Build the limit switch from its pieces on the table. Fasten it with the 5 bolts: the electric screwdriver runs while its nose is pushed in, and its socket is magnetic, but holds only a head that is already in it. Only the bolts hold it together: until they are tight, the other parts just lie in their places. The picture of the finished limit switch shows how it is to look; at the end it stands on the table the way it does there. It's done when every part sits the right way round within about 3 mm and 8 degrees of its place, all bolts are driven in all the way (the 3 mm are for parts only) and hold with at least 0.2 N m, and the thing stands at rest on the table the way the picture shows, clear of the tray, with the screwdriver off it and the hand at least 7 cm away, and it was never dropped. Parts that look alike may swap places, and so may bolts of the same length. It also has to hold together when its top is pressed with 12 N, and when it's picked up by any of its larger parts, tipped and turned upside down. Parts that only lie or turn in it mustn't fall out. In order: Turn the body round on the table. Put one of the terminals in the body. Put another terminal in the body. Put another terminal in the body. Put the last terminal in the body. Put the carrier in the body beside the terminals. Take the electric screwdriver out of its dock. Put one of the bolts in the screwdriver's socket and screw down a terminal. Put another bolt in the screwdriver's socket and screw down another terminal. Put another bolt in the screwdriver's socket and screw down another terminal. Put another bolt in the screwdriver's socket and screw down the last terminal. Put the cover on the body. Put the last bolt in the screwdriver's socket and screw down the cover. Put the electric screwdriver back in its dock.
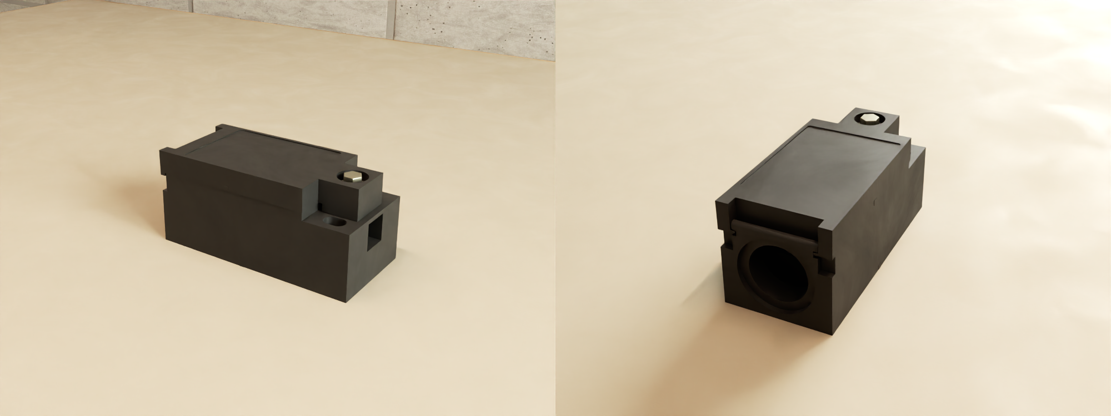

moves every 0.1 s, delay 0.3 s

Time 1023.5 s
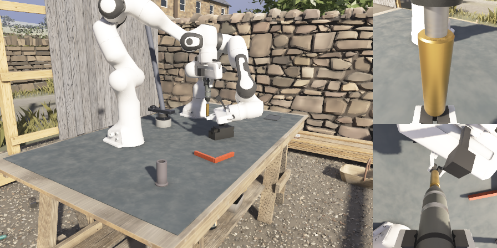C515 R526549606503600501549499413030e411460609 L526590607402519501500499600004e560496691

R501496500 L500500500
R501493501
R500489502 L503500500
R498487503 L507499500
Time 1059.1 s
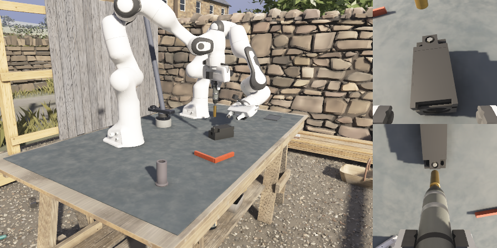C515 R538554621502600501549500413030e427458607 L566597640425549455457517589076e558474715

L503490512482521476500
L503491513483522477500
L502491513484523478500
L502491514484524478500
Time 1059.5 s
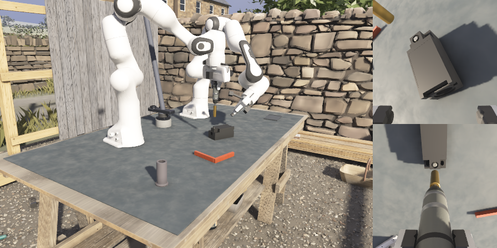C515 R538554621502600501549500413030e427458607 L568592646433561458494552585076e551468722

L502490515485525478500
L502490516486526478500
L502489515487527479500
L502490515488528480500
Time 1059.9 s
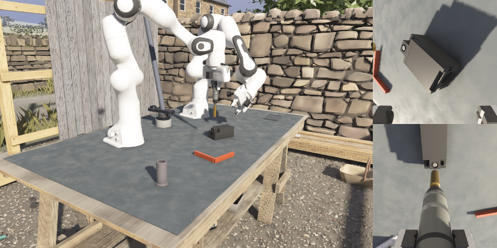C515 R538554621502600501549500413030e427458607 L569588652441572463539566564076e544463728

L502490515489528480500
L502492516490529481500
L502492516491530481500
L501493516492530482500
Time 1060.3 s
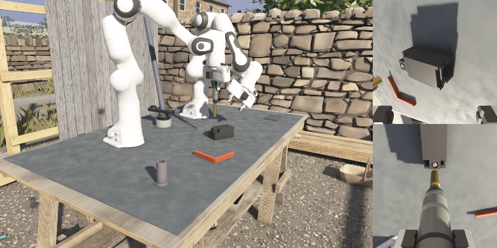C515 R538554621502600501549500413030e427458607 L570584658452582468577557528076e536460736

L500492515493531482500
L501493515494532483500
L501494515495532484500
L500497517496530485500
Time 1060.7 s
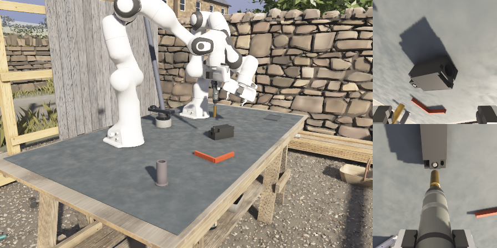C515 R538554621502600501549500413030e427458607 L571580665465590475593530477076e526458745

L500500517497526487500
L501502515498519491500
L501502511499511495500
L500501505500504497500
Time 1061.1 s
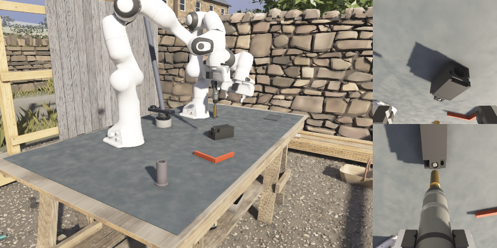C515 R538554621502600501549500413030e427458607 L571578671475595481580509440076e521458751

hold
hold
hold
hold
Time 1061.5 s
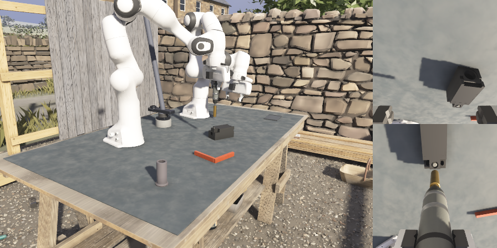C515 R538554621502600501549500413030e427458607 L571579676481597483567500426076e518458754

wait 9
R498498496
R495497490
R490495478500502500500
R485494466500504500500
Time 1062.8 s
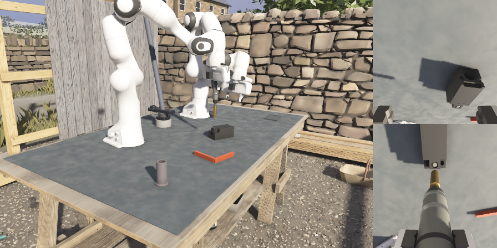C515 R538554621502600501549500413030e427458607 L571579676481597483567500426076e518458754

R482493457500506500500
R481493454500508500500
R480493453499509500500
R479494453499510500500
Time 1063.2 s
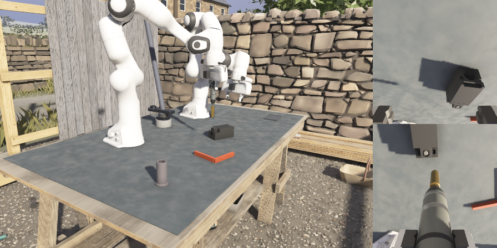C515 R532552608502600501545500411030e419459607 L571579676481597483567500426076e519458754

R478496452499510501500
R478497452500510501500
R478498452500510501500
R479498453499510500500
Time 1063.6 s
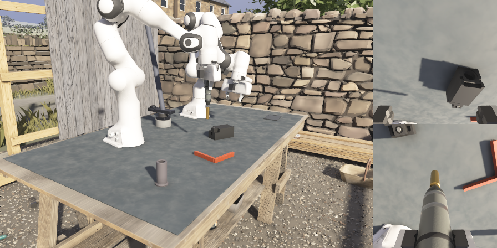C515 R524550591503600501534499406030e412460607 L571579676481597483567500426076e519458754

R478498452499510500500
R478496451499510500500
R478496450500510501500
R478499451499510501500
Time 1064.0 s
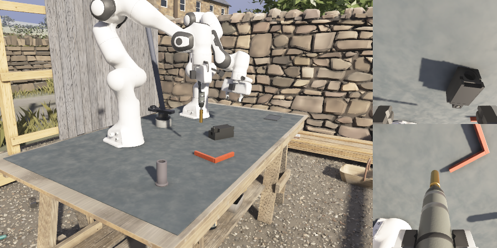C515 R514549569503600500519500402030e407461609 L571579676481597483567500426076e519458754

R478501452499510501500
R479501451499510500500
R478500450499510500500
R477500451500510501500
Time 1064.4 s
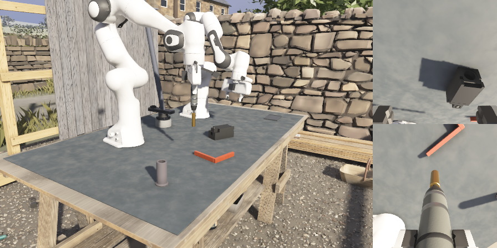C515 R506549551502600500506500400030e407461609 L571579676481597483567500426076e518458754

R478500451499510501500
R480501451499510500500
R480501451499510500500
R480501451499510500500
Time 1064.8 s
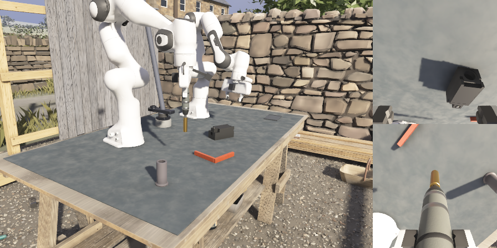C515 R497549531502600500492500400030e411460607 L571579676481597483567500426076e518458754

R480502451499509500500
R480504452500509500500
R479507453500507501500
R479509456499505501500
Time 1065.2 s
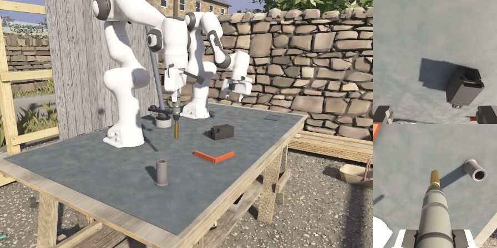C515 R488550511502600499478500402030e417459601 L571579676481597483567500426076e518458754

R483512463
R488515472499501500500
R493517482
R497515491
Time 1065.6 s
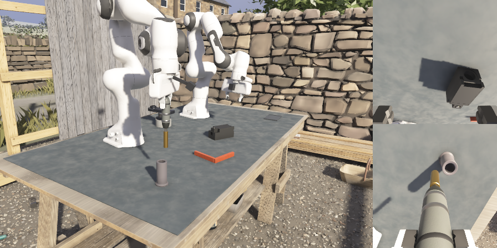C515 R480553492501600499470500405030e425458592 L571579676481597483567500426076e518458754

R500512498
R500508500
R501504500
hold
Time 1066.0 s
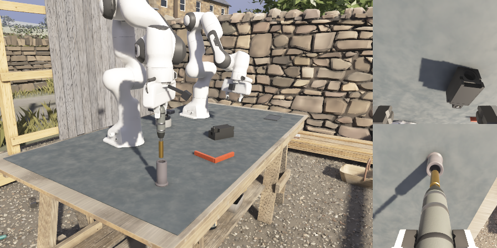C515 R477560486501600499470499405030e431459585 L571579676481597483567500426076e518458754

hold
hold
hold
hold
hold
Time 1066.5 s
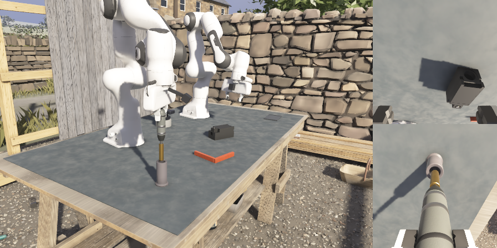C515 R477561486501600498470499405030e432460584 L571579676481597483567500426076e519458754

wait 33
R499501500
R499502500
R499503500
R500503500
R500504500
R500504500
R500504500
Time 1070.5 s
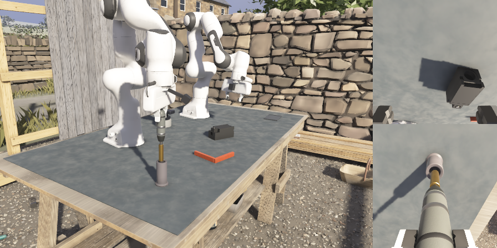C515 R477562486501600498470499405030e432460584 L571579676481597483567500426076e519458754

R501505500
R501505500
R500505500
R500503500
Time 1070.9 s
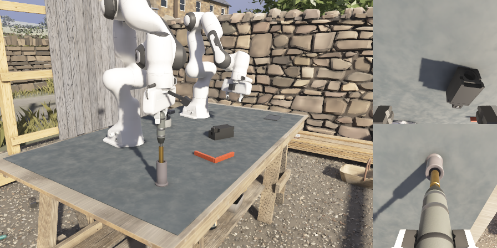C515 R477564486501600498470499405030e433460583 L571579676481597483567500426076e519458754

hold
hold
hold
hold
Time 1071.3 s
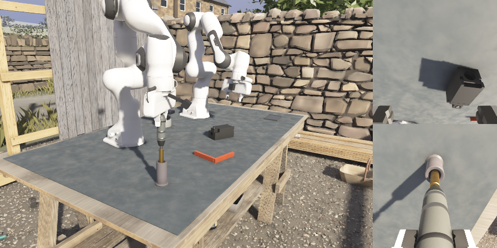C515 R477566486501600499470499405030e434460582 L571579676481597483567500426076e518458754

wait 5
R500500500500500500505
R500503499
R500507499
R500514500
R500520501
R501523500
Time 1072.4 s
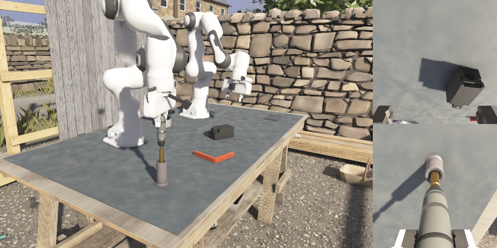C515 R477567486501600498470499405030e434460582 L571579676481597483567500426076e519458754

R501522499
R501520499
R501518499500500499500
R501513500
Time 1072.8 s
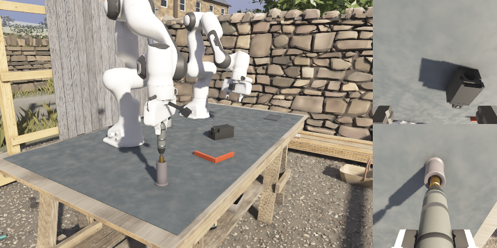C515 R477574486501600499470499405030e438461579 L571579676481597483567500426076e518458754

R500508501
R500507502
R500504501
hold
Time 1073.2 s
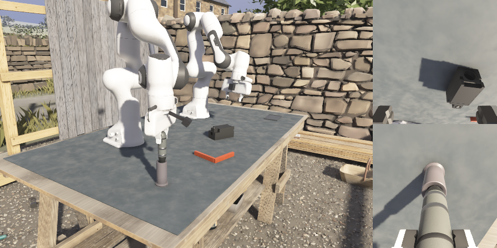C515 R478581485502600499470500405030e441463575 L571579676481597483567500426076e518458754

R501501500500500500516
hold
hold
hold
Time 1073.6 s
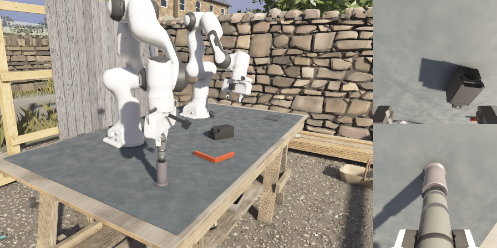C515 R477584486502600499470499405030e442463574 L571579676481597483567500426076e519458754

hold
hold
hold
hold
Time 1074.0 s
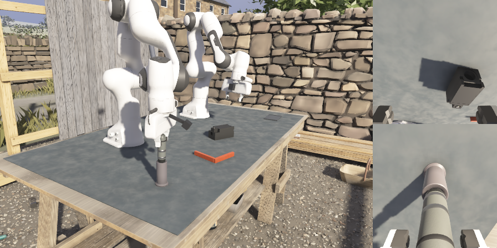C515 R478584486501600499470499405046e442464574 L571579676481597483567500426076e519458754

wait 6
R500496500
R501492500
R500484500
R499478500
R498470499
R498468499
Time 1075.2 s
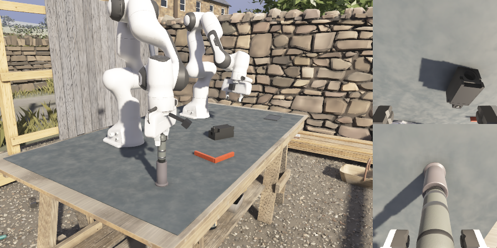C515 R478582486502600499470499405046e442463575 L571579676481597483567500426076e519458754

R498467499
R499469499
R500475500
R500484501500500500500
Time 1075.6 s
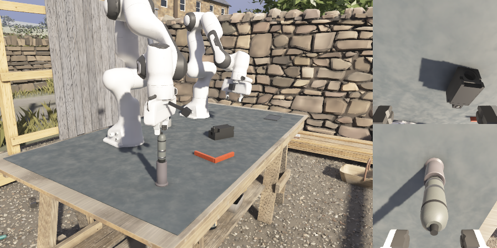C515 R477570486502600498470499405046e434460582 L571579676481597483567500426076e519458754

R500492500
hold
hold
hold
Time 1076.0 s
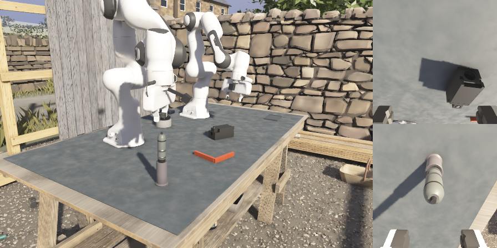C515 R477561486502600498469499405046e432460584 L571579676481597483567500426076e519458754

hold
hold
hold
hold
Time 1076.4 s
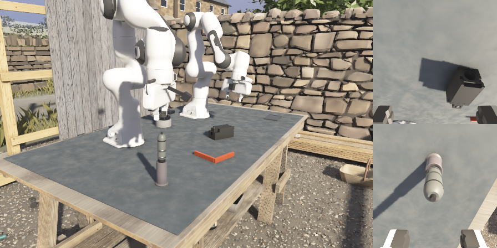C515 R477560486502600498469499405046e431459585 L571579676481597483567500426076e519458754

hold
hold
hold
hold
